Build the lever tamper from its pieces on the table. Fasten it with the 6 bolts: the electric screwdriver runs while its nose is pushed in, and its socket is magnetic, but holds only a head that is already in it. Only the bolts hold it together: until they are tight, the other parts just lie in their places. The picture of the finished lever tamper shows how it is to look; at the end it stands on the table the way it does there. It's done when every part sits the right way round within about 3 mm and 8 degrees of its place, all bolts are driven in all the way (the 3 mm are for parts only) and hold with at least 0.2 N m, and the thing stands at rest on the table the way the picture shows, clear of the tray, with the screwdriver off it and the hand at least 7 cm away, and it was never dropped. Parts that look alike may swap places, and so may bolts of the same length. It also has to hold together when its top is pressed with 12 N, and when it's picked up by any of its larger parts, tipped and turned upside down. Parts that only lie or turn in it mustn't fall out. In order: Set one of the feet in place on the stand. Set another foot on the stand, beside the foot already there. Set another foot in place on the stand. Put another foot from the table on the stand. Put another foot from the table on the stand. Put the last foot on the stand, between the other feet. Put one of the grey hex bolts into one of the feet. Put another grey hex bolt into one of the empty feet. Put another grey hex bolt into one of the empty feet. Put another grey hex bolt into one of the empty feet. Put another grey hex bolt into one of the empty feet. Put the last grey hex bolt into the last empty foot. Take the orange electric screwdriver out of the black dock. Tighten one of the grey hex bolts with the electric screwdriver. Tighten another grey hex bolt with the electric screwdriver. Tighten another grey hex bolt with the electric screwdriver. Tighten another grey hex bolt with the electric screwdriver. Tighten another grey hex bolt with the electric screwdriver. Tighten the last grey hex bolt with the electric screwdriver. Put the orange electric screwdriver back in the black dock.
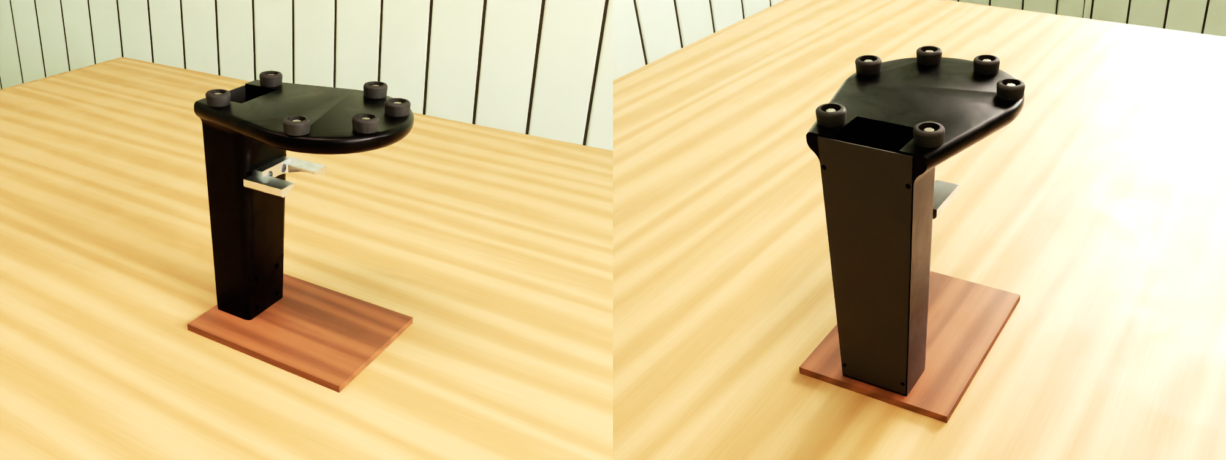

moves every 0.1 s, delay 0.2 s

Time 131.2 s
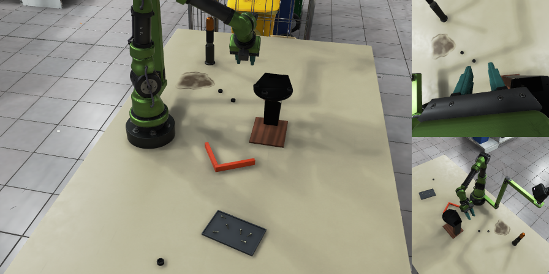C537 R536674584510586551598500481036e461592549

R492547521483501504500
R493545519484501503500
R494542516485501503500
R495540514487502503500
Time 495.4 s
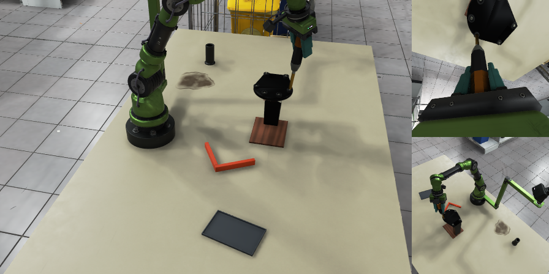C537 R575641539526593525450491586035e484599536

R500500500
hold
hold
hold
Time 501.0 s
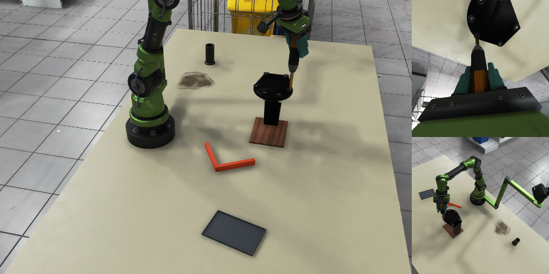C537 R573642541532593519450500586035e478596540

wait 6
R500503500
R500501500
R500498500
R500495500
R500490501
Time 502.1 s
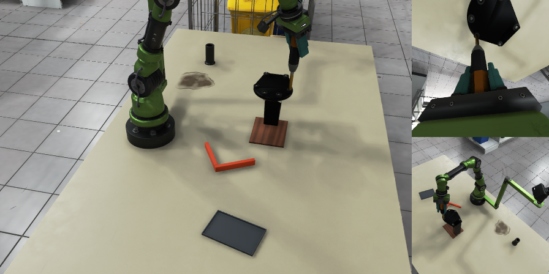C537 R573641541532593519450500586035e478596540

R500484502
R501485509
R502490516
R502492523
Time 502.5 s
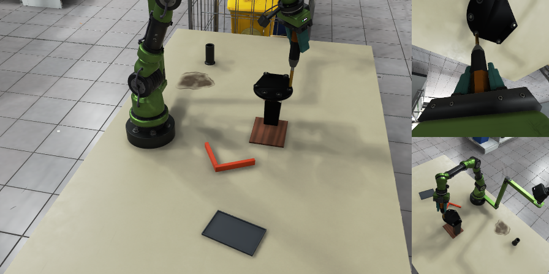C537 R574637543531593519450500586035e479597540

R501493527
R501497528
R503500527
R503503524
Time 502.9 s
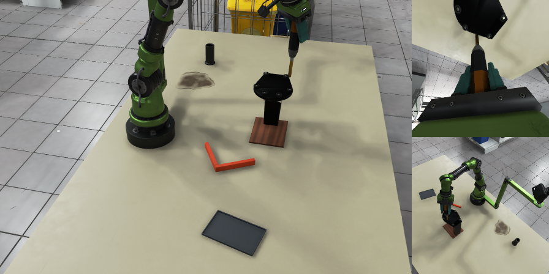C537 R574635554531593518450500587035e480597542

R502503519
R501503514
R501502509
R500500505
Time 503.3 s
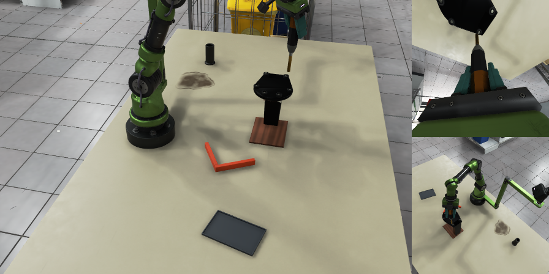C537 R575636563531593518450500586035e481597544

hold
hold
hold
hold
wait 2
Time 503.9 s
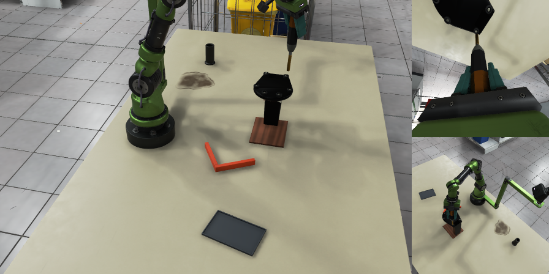C537 R575636564531593518450500586035e481597544

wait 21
R499500499
R499501499
R498502499
R497502499
R497503499
R497503500
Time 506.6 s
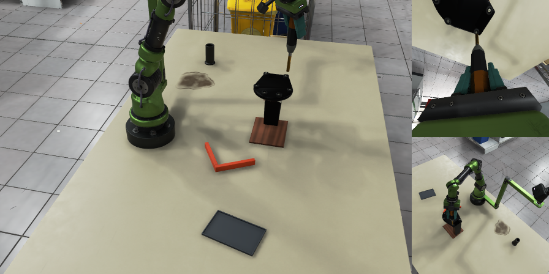C537 R575637564531593518450500586035e480596544

R498503500
R499503500
R500502500
R500501500
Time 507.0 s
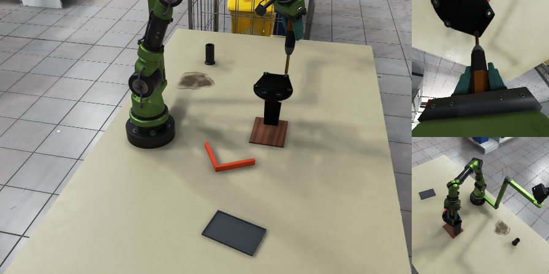C537 R574639563531593518450500586035e479596544

R500501500
R500502500
hold
hold
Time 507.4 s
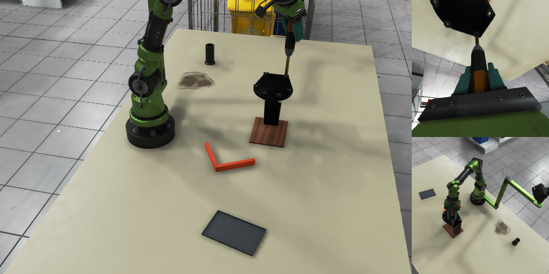C537 R574640563532593518450500586035e479596544

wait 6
R500501500
R500500500
R500497500
R501493500
R502491500
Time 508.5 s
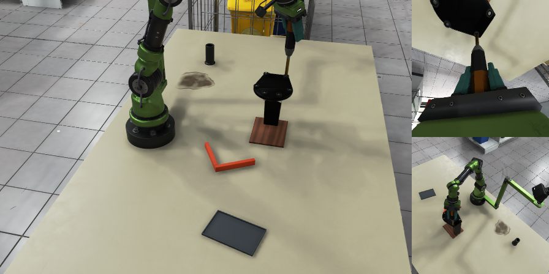C537 R574640563531593518450500586035e479596544

R502492500
R502494501
R503497501
hold
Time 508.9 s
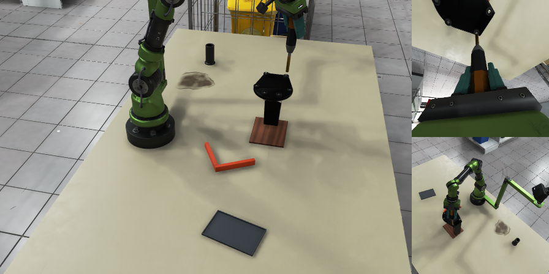C537 R575637564531593518450500586035e480597544

hold
R500499500
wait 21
R499500499
R498502499
R497503499
